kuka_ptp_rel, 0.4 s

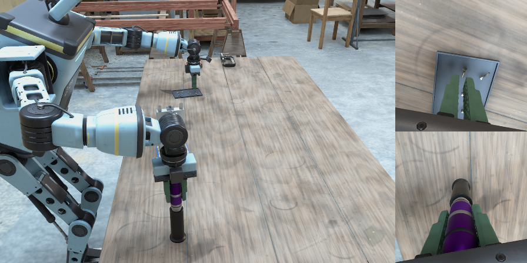R joints 116 71 -97 81 -89 83 -90, 500 -534 152, 0 1 -100, 99 17 0, 32. L joints 93 49 -76 48 -98 79 5, 583 526 39, 0 0 -100, 14 -99 0, 8. Torso joints 422. Base. Camera 533 -1383 831, 3 87 -49, 100 -4 -1

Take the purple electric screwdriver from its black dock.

R: PTP_REL {A1 1.89, A2 0.26, A3 1.19, A4 0.60, A5 0.05, A6 3.03, A7 0.37}
R: GRIP(0.3)
L: PTP_REL {A1 -0.02, A2 -0.02, A3 0.01, A4 -0.10, A5 0.03, A6 -0.03, A7 -0.09}
L: GRIP(9.2)
